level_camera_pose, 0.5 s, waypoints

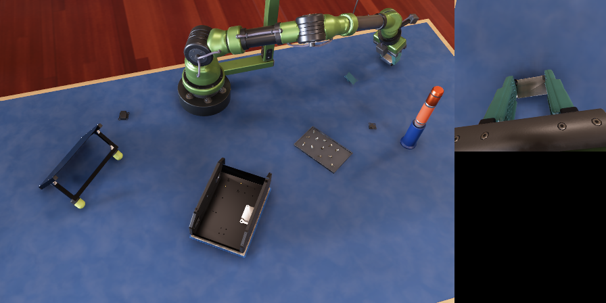R 558 1060 1139, 34 90 27, 63 0 -78, 43. Camera 1086, 0 82 57, 100 0 0
R640765535534590527563500422043

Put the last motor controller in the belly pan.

R627747494538590522550500413037
